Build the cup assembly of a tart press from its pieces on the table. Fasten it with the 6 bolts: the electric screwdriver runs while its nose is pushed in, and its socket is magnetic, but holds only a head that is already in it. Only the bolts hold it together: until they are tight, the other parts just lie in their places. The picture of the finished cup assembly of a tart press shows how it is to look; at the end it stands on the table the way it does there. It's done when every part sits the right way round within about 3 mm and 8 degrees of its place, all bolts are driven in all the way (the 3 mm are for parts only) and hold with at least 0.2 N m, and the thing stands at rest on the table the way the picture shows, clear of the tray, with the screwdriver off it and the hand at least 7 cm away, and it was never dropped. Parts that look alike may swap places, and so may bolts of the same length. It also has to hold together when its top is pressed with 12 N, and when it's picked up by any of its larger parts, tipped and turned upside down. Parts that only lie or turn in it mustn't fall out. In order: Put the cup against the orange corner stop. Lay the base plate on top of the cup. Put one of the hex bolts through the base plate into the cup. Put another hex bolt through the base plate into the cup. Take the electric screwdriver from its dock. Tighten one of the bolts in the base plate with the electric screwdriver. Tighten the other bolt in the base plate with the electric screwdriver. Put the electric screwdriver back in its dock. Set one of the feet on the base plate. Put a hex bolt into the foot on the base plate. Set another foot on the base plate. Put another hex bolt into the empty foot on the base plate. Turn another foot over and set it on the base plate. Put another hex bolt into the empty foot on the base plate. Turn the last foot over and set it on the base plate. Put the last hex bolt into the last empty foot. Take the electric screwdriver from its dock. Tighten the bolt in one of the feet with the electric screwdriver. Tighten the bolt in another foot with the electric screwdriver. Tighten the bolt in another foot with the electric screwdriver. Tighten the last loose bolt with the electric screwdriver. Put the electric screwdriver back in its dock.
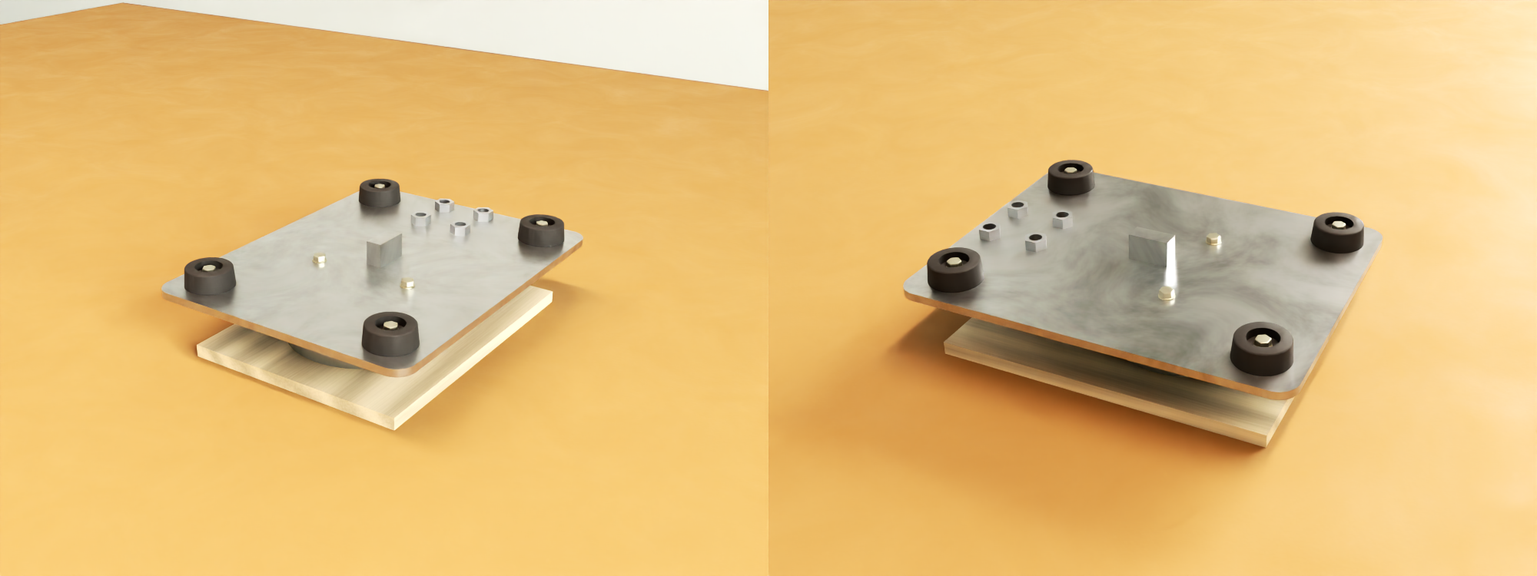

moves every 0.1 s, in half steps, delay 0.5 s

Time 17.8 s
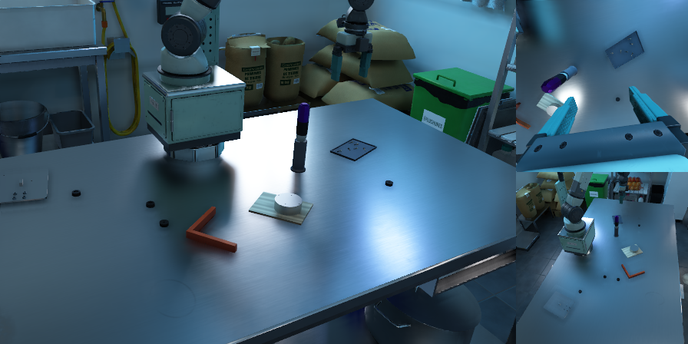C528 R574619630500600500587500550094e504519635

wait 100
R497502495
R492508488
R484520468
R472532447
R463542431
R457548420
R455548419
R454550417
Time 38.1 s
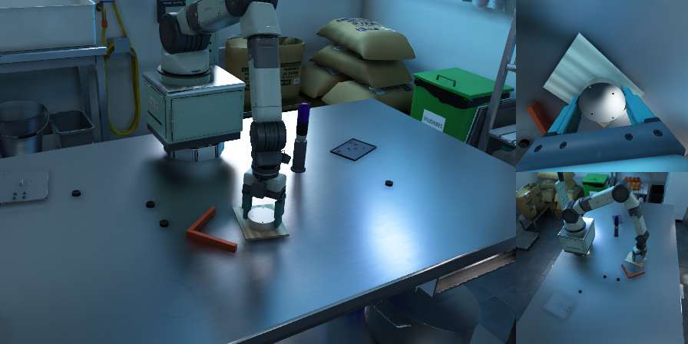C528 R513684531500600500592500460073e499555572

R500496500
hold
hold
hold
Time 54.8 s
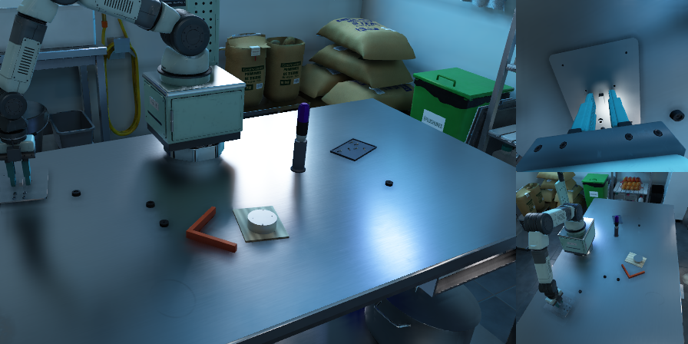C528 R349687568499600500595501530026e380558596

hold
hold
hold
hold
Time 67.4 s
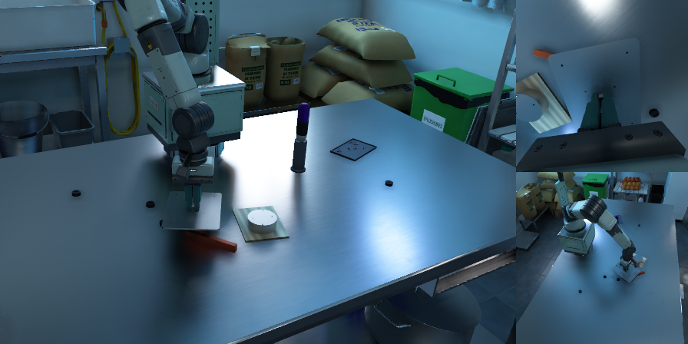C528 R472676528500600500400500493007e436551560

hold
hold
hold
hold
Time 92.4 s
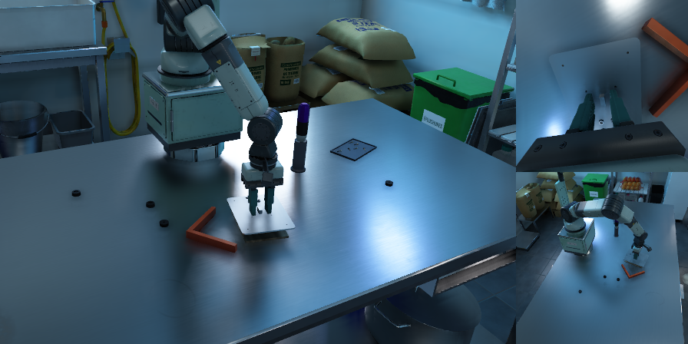C528 R512680536501600500404501472029e464558556

R538494514500522500500
R552498523500530500500
R562498527500534500500
R565498530500536500500
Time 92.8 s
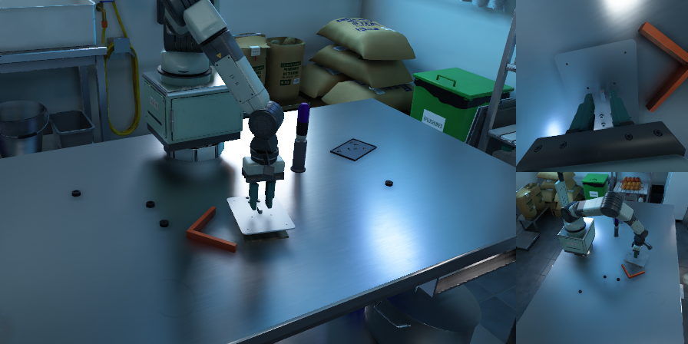C528 R512675536500600500404500472029e463555558

R565498532500538500500
R562498535500538500500
R564498538500536500500
R561498539500536500500
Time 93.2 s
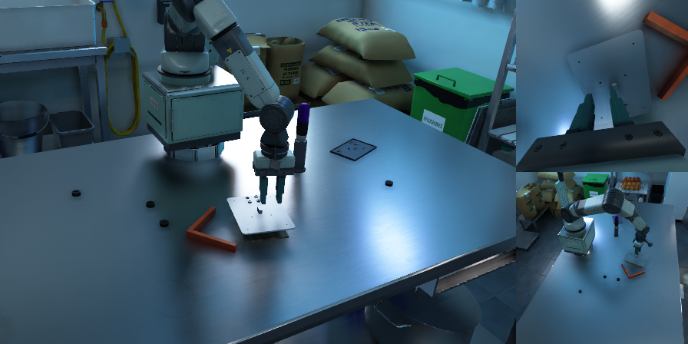C528 R519673539500600500401500487029e469553559

R559498541500536500500
R558496545500536500496
R559498549500538500500
R559496549500538500500
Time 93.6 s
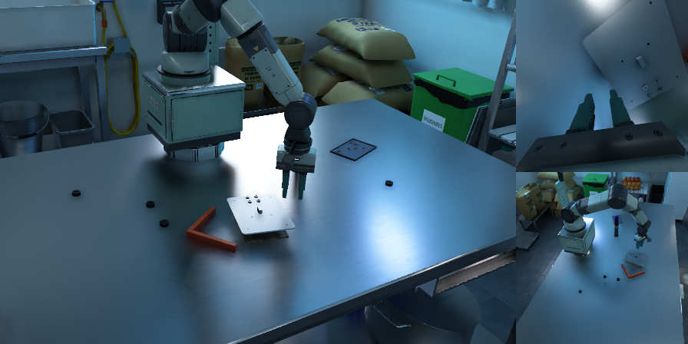C528 R534673546500600500401500516029e482553563

R555496550500536500500
R556496555500536500500
R554496556500538500500
R549496557500538500500
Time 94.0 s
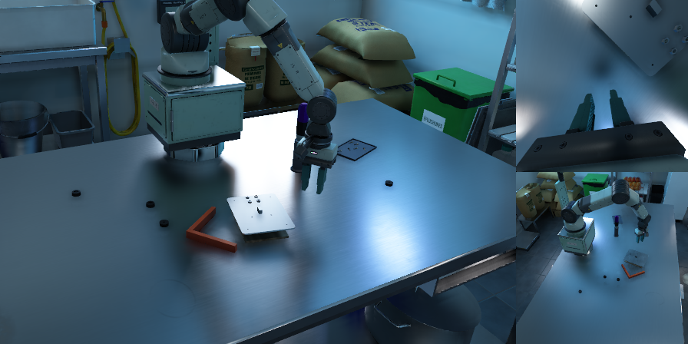C528 R547672555500600500409500542027e494553570

R549496559500536500500
R549498561500536500500
R548498563500536500500
R546498563500538500500
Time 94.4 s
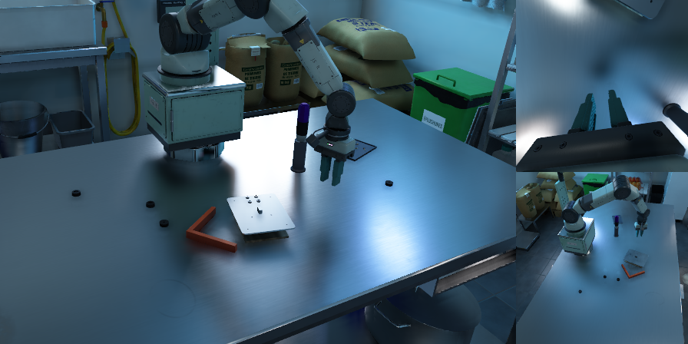C528 R560671566500600500425500566025e506553578

R543498568500538500500
R537498567500536500500
R536498571500536500500
R536498571500538500500
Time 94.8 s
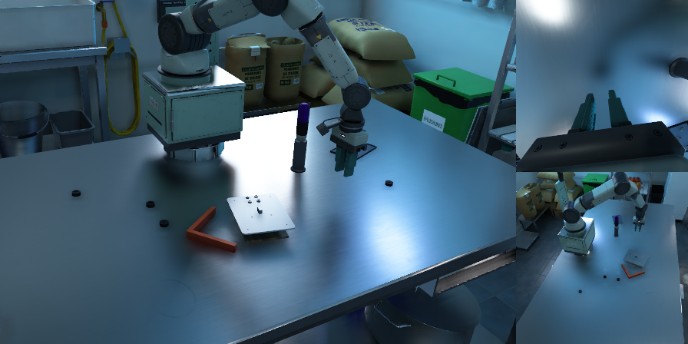C528 R571671579500600500447500585025e515553588

R534498572500538500500
R534498574500536500500
R531498576500536500500
R529498577500538498500e520504553
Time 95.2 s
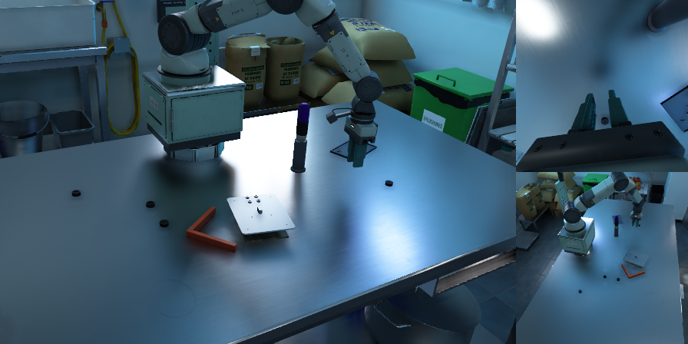C528 R580670594500600500473500596025e524554599

R525498579500538500500
R522498580500536500500
R519496584500536500500
R516496579500536500500
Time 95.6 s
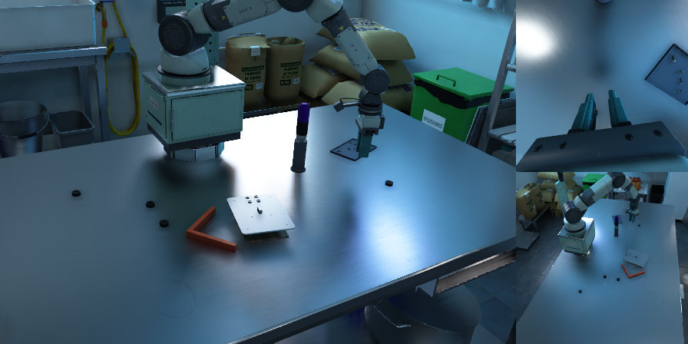C528 R588670610499600500501500600025e530555611

R516496583500538500500
R512496582500536500500
R508498571500530500500
R505502554500524500500
